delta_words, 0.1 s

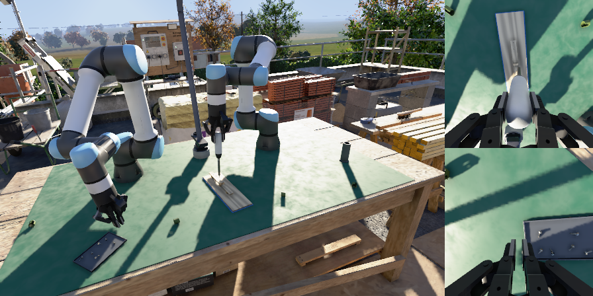R -402 591 690, 12 99 5, -55 11 -83, 9. L -40 415 991, -3 100 -2, -93 -3 -38, 32. Camera 676, -2 43 90, 100 5 0

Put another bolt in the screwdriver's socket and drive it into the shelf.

R left 24 down 18 near 14 tipnear 1 cw 8 tipleft 6 open 1 L right 1 down 19 away 6 tipaway 1 cw 2 tipright 2 close 10
